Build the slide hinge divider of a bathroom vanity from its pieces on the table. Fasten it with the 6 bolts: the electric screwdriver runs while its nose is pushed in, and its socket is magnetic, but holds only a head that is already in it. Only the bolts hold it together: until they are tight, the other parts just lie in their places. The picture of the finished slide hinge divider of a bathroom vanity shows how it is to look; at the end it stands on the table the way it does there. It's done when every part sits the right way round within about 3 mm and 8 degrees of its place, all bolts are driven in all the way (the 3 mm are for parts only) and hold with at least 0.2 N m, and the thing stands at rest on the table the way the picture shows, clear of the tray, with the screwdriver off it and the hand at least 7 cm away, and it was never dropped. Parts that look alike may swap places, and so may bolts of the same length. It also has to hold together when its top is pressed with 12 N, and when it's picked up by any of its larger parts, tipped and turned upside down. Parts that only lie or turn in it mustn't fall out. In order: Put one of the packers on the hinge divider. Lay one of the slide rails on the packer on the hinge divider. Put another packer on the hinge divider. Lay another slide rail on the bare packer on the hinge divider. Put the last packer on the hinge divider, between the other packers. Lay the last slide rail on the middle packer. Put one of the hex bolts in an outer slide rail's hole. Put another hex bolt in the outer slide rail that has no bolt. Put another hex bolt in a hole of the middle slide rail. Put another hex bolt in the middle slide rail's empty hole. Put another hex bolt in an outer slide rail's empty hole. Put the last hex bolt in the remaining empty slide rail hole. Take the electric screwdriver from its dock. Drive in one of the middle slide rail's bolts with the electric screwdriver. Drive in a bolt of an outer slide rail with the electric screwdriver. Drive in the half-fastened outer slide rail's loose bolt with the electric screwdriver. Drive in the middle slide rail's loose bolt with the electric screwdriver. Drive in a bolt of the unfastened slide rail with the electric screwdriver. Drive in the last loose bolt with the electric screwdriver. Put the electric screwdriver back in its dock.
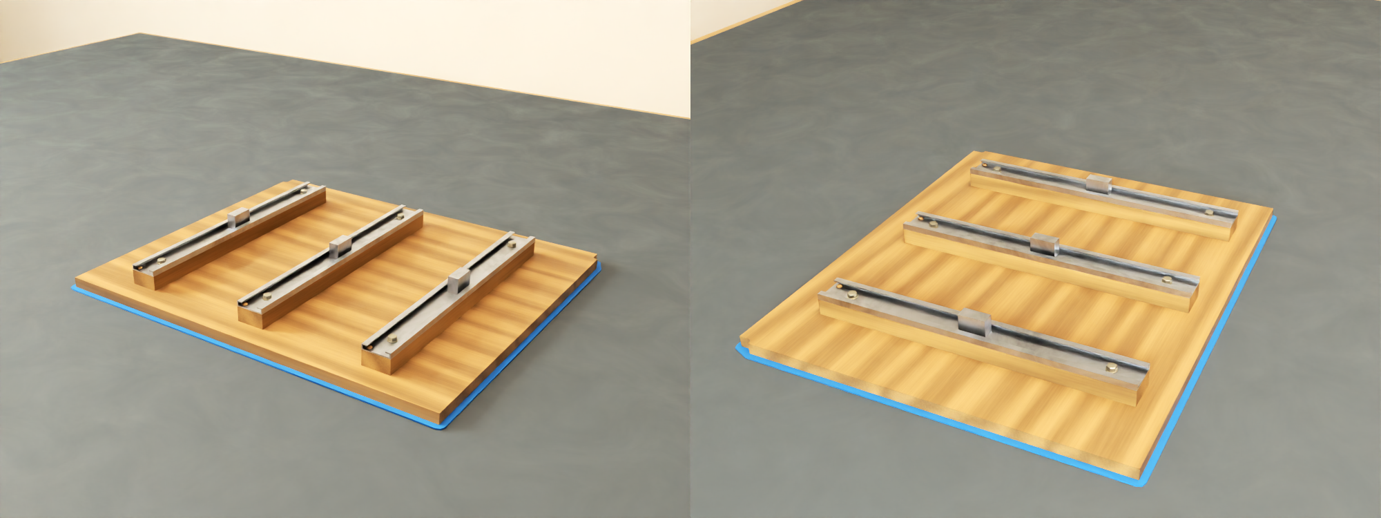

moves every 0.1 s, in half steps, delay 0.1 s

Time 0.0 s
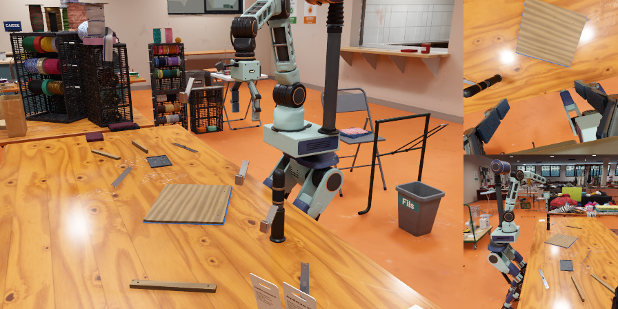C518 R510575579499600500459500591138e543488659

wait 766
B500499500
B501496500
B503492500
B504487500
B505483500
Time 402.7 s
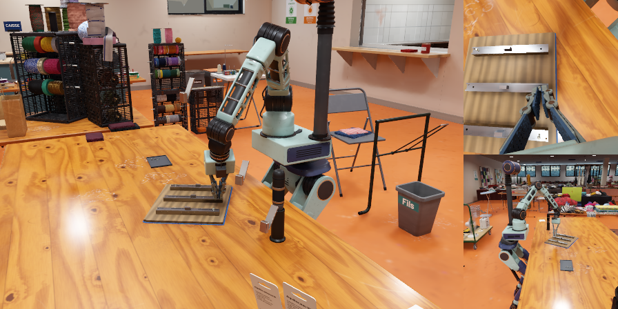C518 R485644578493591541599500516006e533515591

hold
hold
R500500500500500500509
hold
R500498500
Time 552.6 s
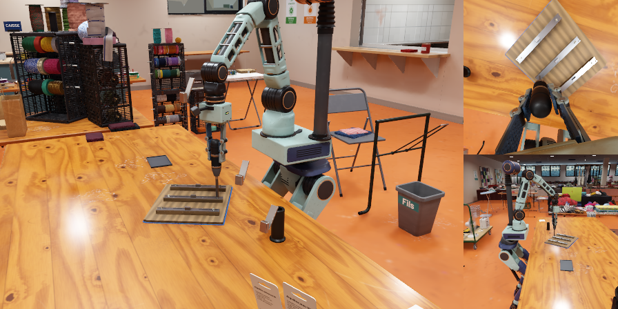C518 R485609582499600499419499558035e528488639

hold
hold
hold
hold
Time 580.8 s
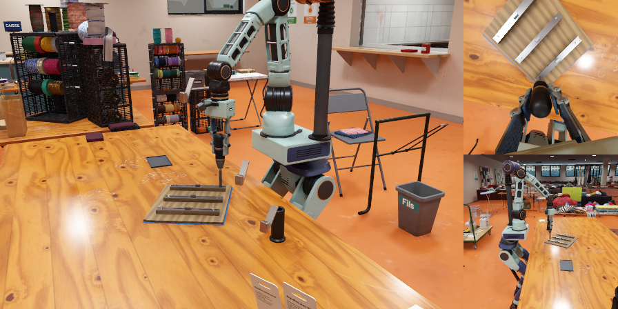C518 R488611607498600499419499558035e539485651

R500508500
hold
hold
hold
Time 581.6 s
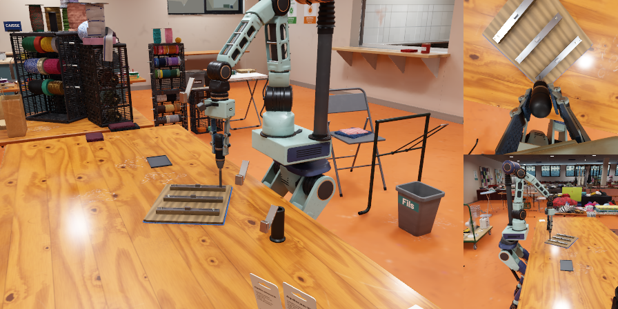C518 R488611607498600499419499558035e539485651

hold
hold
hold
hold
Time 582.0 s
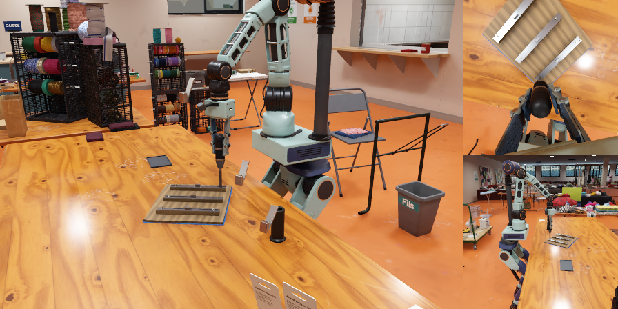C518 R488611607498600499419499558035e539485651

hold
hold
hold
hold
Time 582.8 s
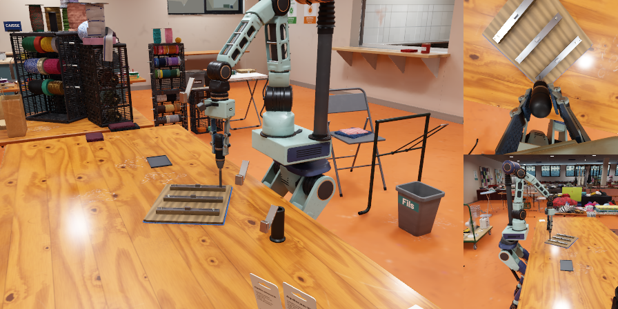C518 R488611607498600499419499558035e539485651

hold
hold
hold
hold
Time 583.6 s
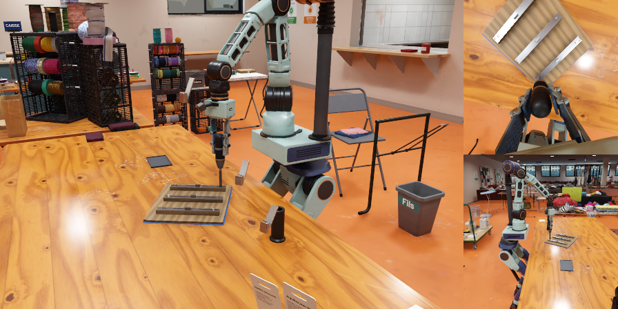C518 R488611607498600499419499558035e539485651

hold
hold
hold
hold
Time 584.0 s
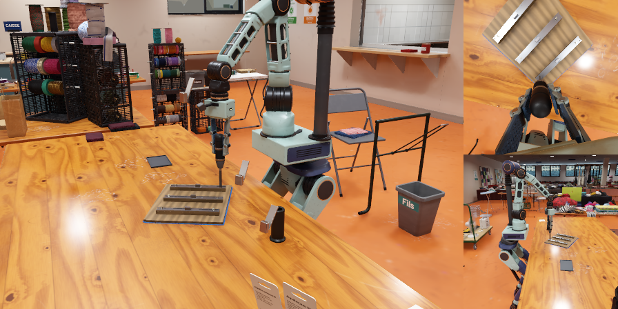C518 R488611607498600499419499558035e539485651

hold
hold
hold
hold
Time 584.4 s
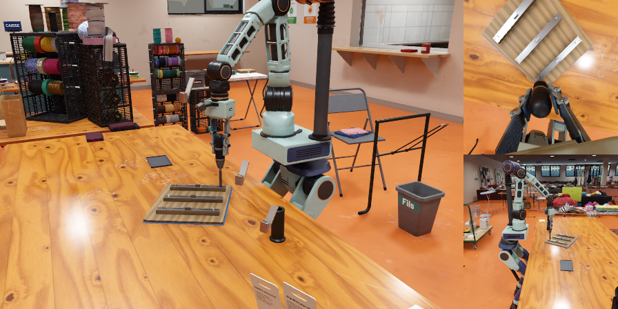C518 R488611607498600499419499558035e539485651

hold
hold
hold
hold
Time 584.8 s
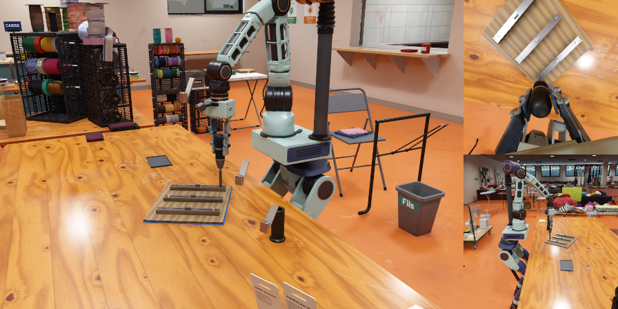C518 R488611607498600499419499558035e539485651

hold
hold
hold
hold
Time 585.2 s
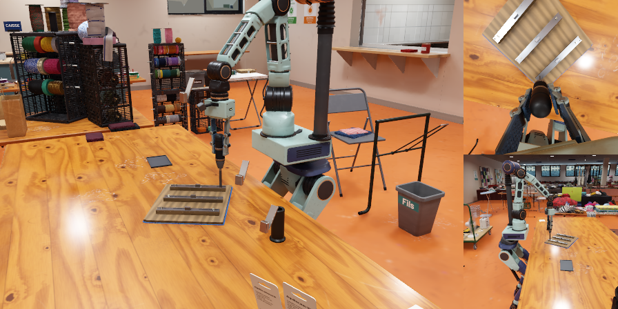C518 R488611607498600499419499558035e539485651

hold
hold
hold
hold
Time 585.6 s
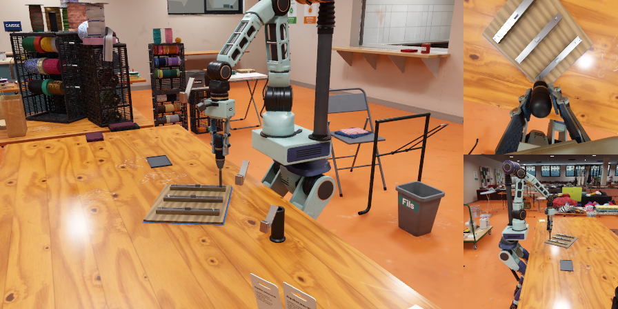C518 R488611607498600499419499558035e539485651

hold
hold
hold
hold
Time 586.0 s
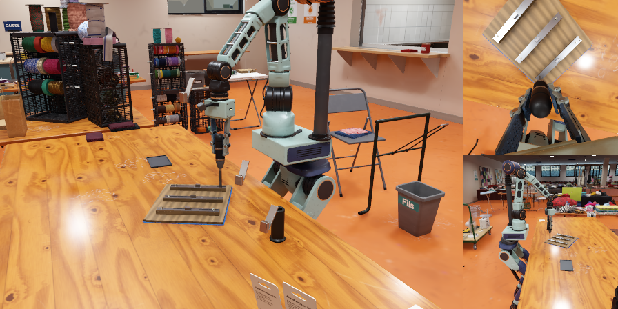C518 R488611607498600499419499558035e539485651

hold
hold
hold
hold
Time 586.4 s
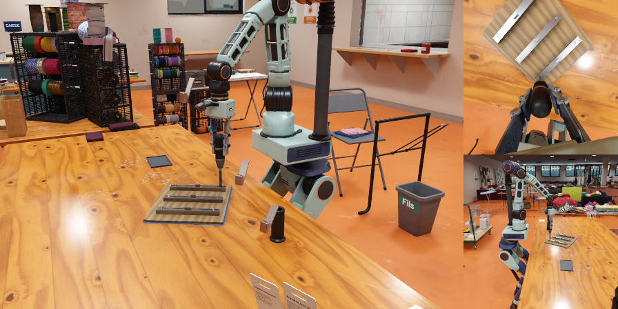C518 R488611607498600499419499558035e539485651

R500506500
R500502502
R500494502
R500486502
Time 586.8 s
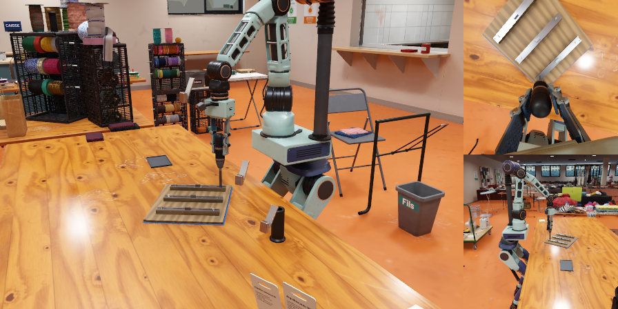C518 R488611607498600499419499558035e539485651

R500478500
R500470500
R500468500
R498470501
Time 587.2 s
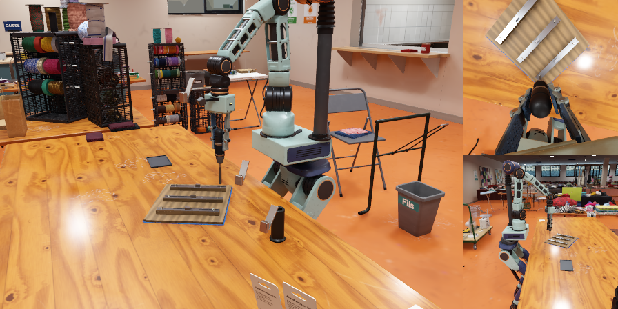C518 R488606607497600499419498558035e540485656

R481472502
R460478503
R435490505
R412498507
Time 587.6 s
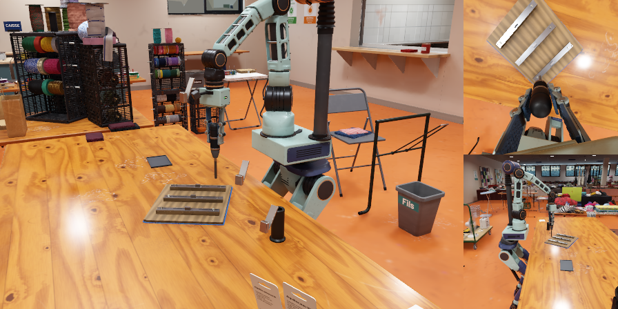C518 R482601607498600499419499558035e540485657

R397500508
R393500509
R401500509
R416502506
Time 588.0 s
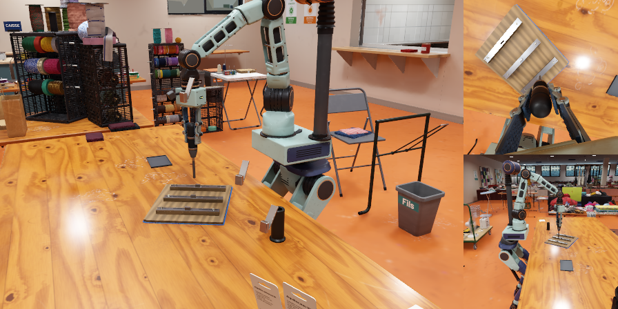C518 R460601609499600499419499558035e533488639

R433502506
R448500504
R466498504
R481498502
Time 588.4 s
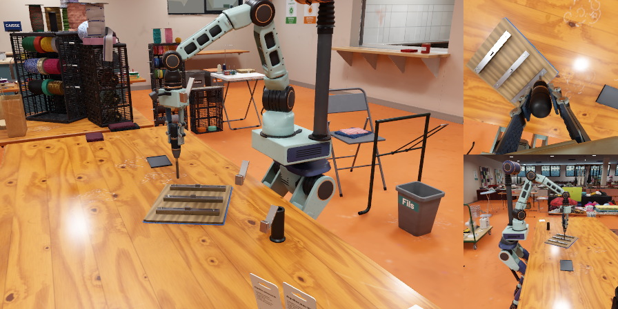C518 R446602611498600499419499558035e524492629

R492498500
hold
hold
hold
hold
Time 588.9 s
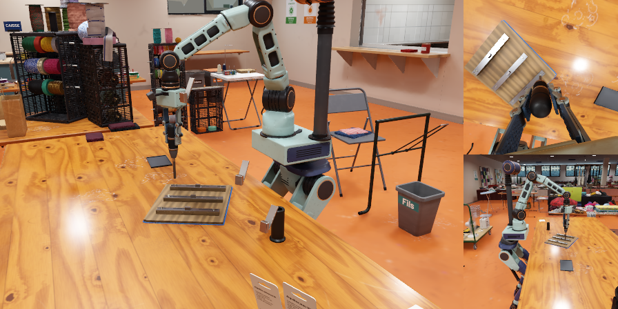C518 R444602611498600499419498558035e522493628

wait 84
R500500500
R500502500
R500508500e498504489
R500514500
R500518500
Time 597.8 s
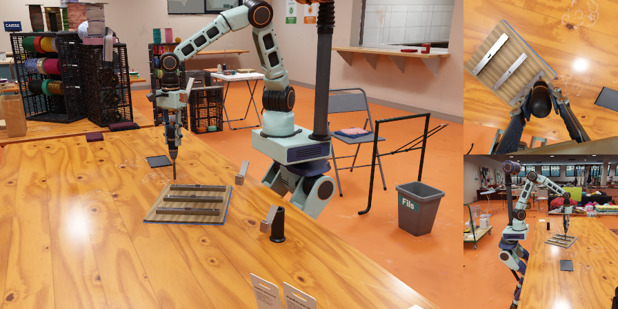C518 R444604611498600499419499558035e522494627

R501518502
R501514502
R501508502
R500506500
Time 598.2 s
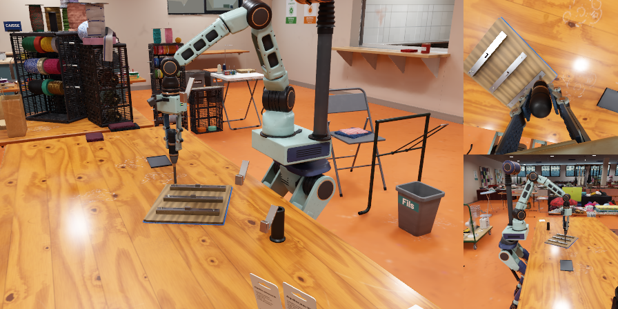C518 R444607611498600499419498558035e521494625

R500504500
R500502500
R500504500
R500506500
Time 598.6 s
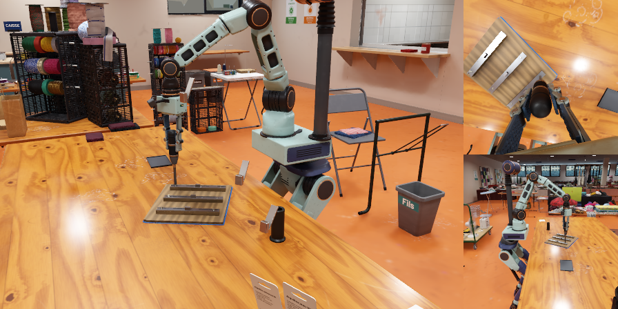C518 R444608611497600499419498558035e520495625

hold
hold
R500504500
hold
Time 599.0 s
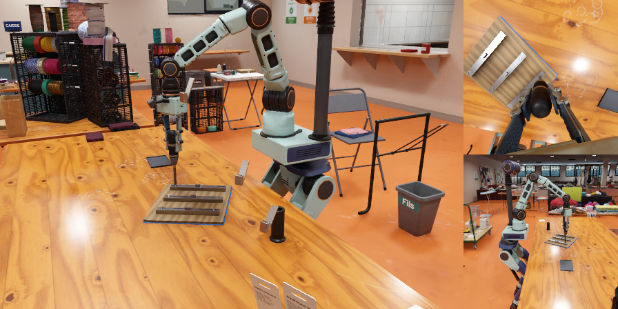C518 R444608611498600499419498558035e520495625

R498506500
hold
hold
R500504500
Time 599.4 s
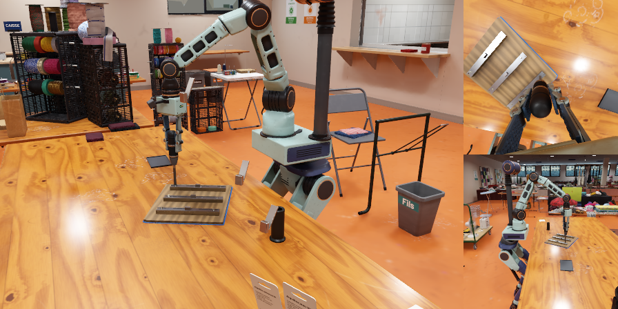C518 R444609611498600499419499558035e520495624

hold
R500504500
hold
R500506500
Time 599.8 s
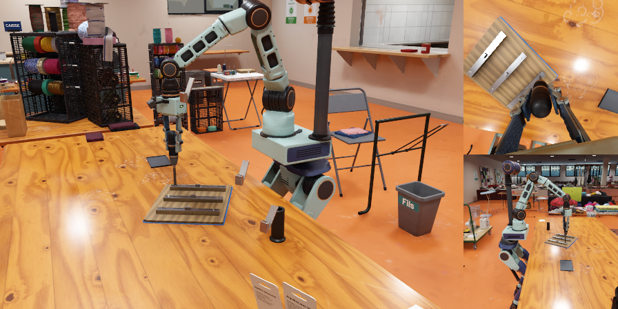C518 R444609611498600499419499558035e520495624

hold
hold
hold
R500506500
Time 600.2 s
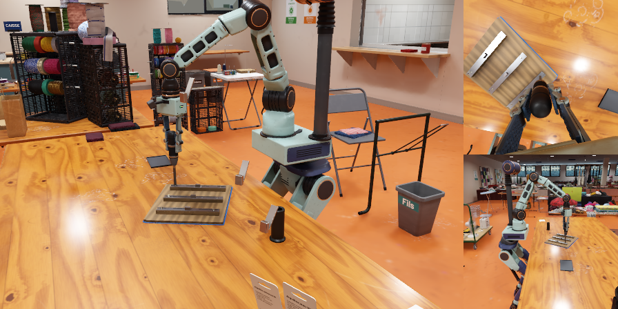C518 R444609611498600499419499558035e520495624

hold
R500506500
hold
hold
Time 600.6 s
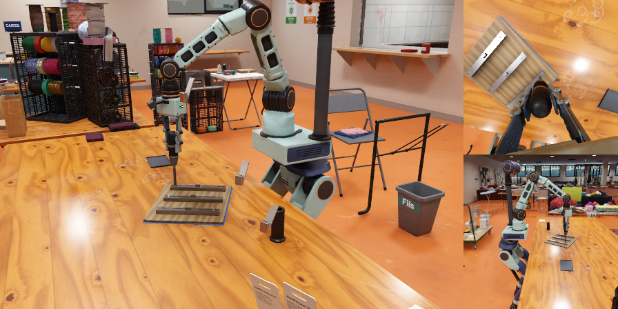C518 R444609611498600499419499558035e520495624

hold
hold
hold
hold
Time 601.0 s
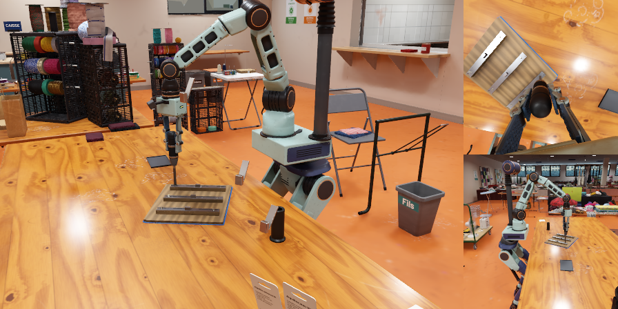C518 R444609611498600499419499558035e520495624

hold
hold
hold
hold
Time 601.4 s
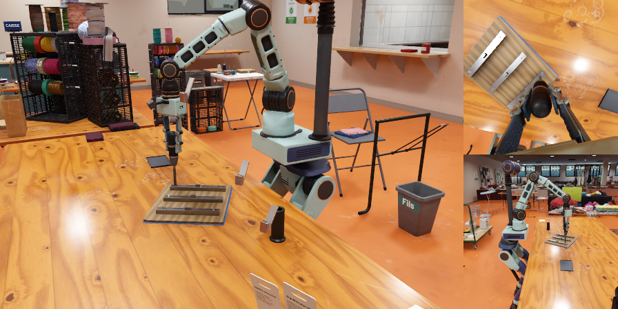C518 R444609611498600499419499558035e520495624

hold
hold
hold
R500506500
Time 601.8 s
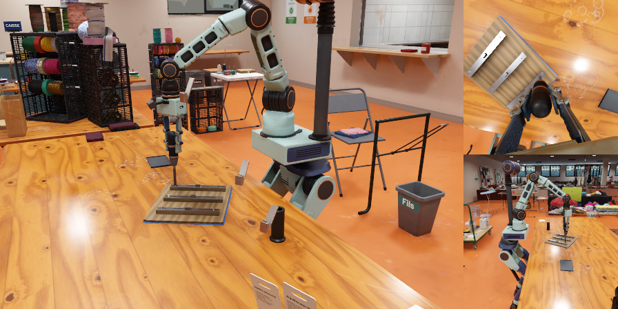C518 R444609611498600499419499558035e520495624

R500508500
hold
R500508500
hold
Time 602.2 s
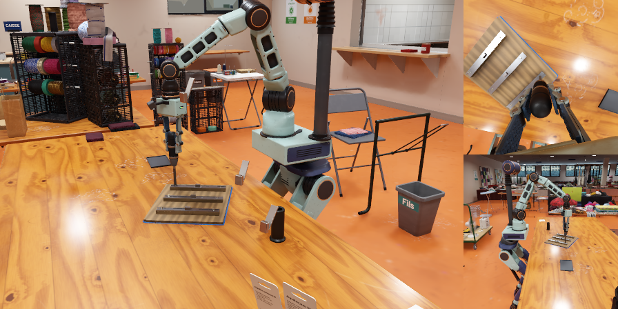C518 R444610611498600499419499558035e519495624

R500508500
hold
R500508500
hold
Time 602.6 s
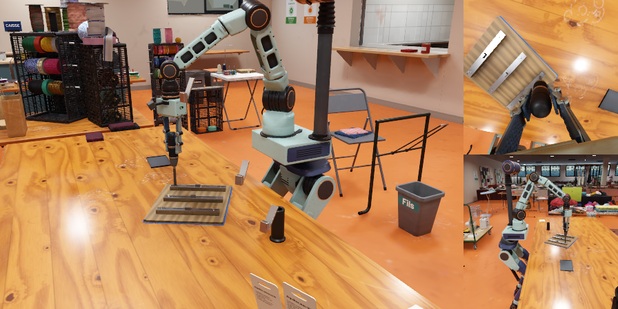C518 R444610611498600499419499558035e519495624

R500510500
hold
hold
hold
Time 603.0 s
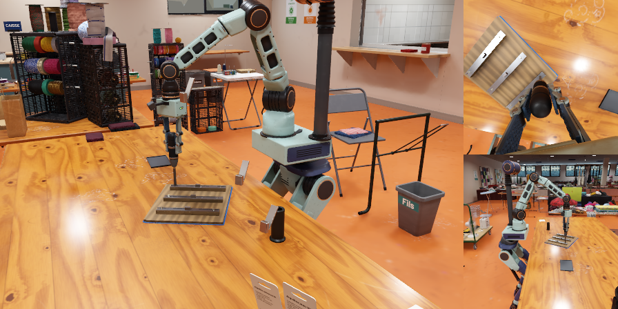C518 R444610611498600499419499558035e519496624

hold
R500508500
R500510500
hold
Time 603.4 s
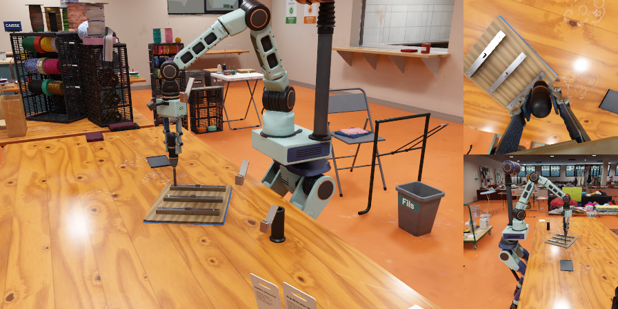C518 R444610611498600499419499558035e519496624

hold
hold
hold
hold
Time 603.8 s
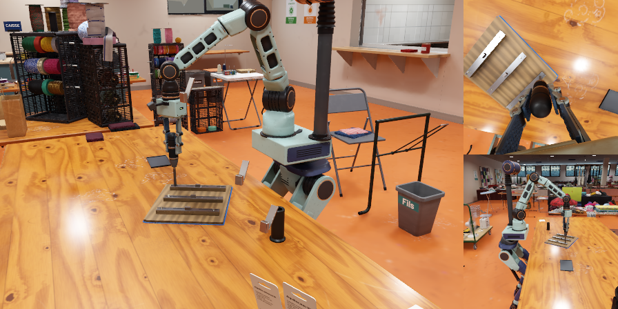C518 R444611611498600499419499558035e519496624

R500510500
hold
hold
hold
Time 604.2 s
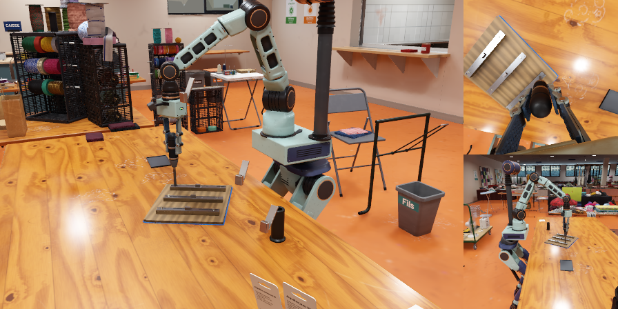C518 R444611611498600499419499558035e519496624

hold
hold
R500510500
hold
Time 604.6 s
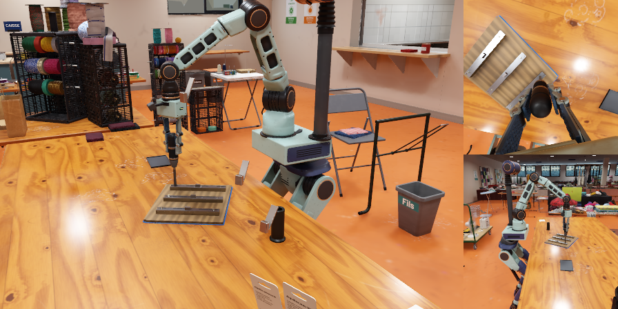C518 R444611611498600499419499558035e519496624

hold
hold
hold
hold
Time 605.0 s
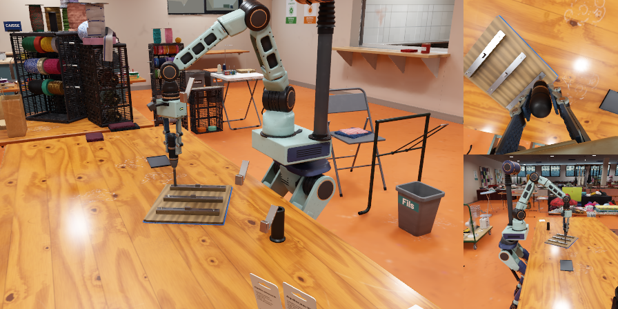C518 R444611611498600499419499558035e519496624

R500510500
hold
hold
hold
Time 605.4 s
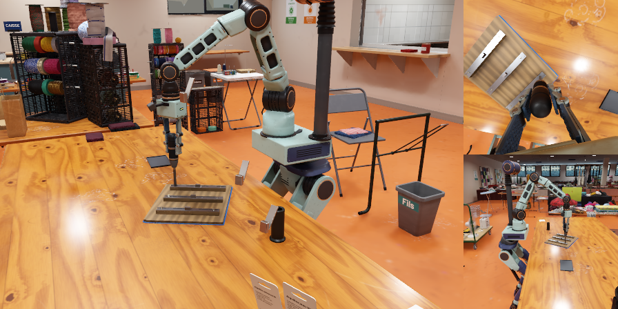C518 R444611611498600499419499558035e519496623

hold
hold
hold
R502510500
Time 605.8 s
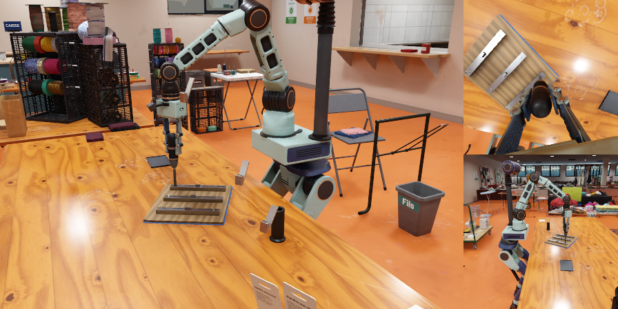C518 R444611611498600499418499557035e519496623

hold
R500510500
hold
hold
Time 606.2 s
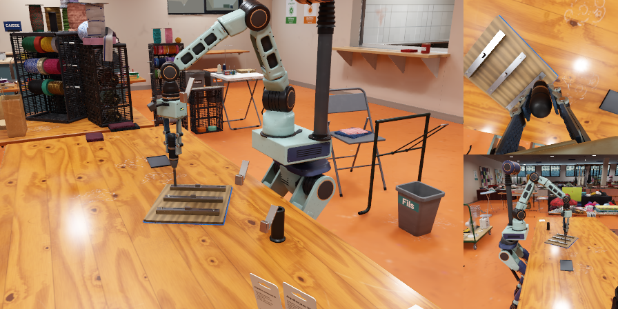C518 R444611611498600499419499558035e519496624

hold
hold
hold
Re458482597
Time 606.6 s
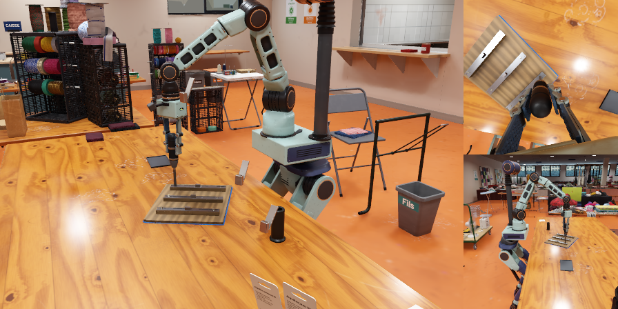C518 R444611611498600499419499558035e519496623

hold
hold
hold
hold
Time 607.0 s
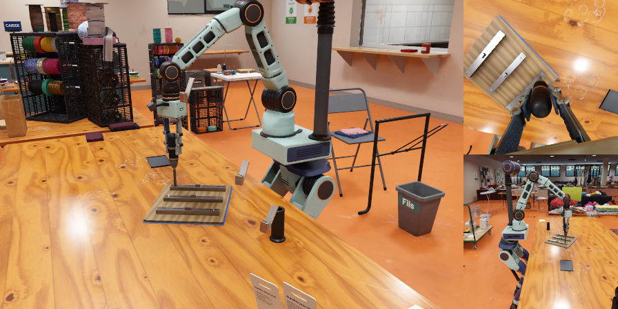C518 R444611611498600499419499558035e514493636

hold
hold
hold
hold
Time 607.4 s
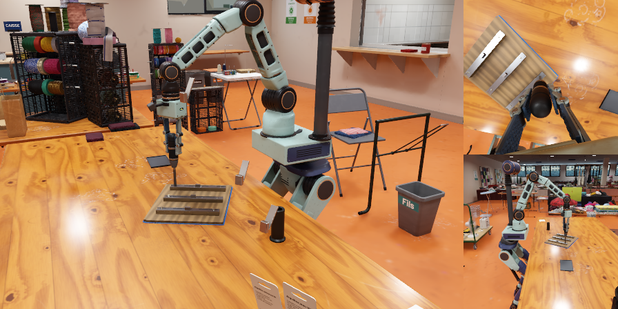C518 R444611611498600499419499558035e514493636

hold
hold
hold
hold
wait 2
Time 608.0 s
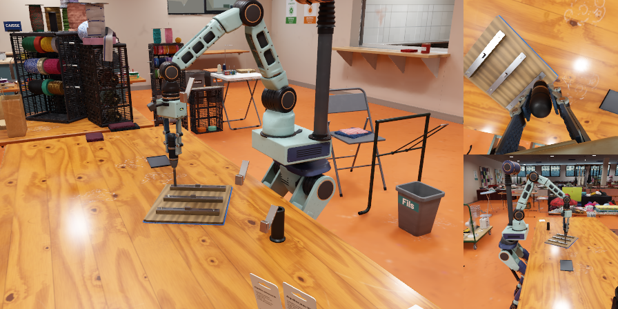C518 R444611611498600499419499558035e514493636

hold
hold
hold
hold
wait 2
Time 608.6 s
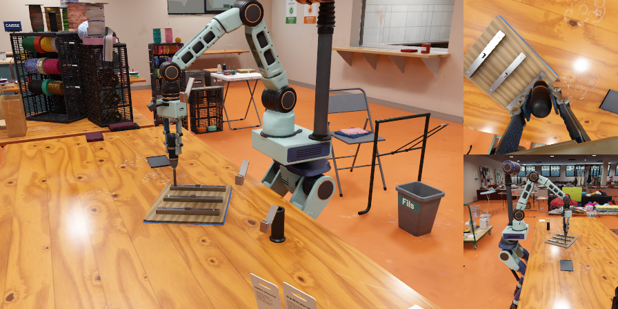C518 R444611611498600499419499558035e514493636

hold
hold
hold
hold
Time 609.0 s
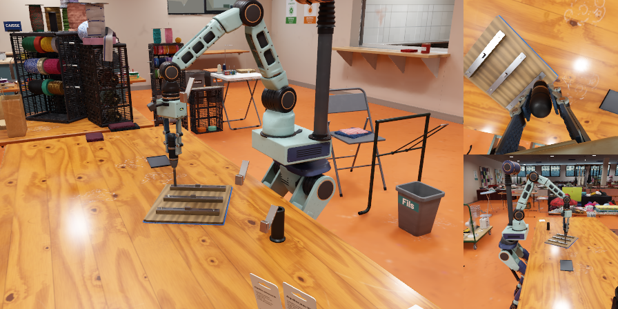C518 R444611611498600499419499558035e514493636

hold
hold
hold
hold
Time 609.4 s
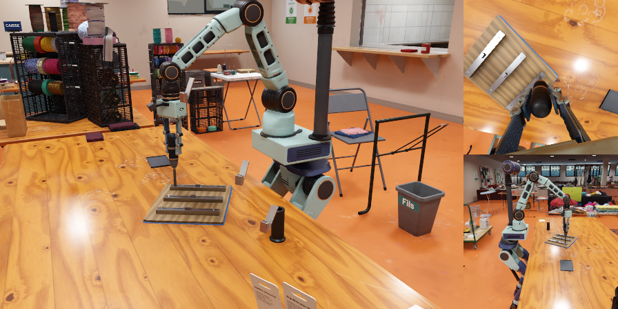C518 R444611611498600499419499558035e514493636

hold
hold
hold
hold
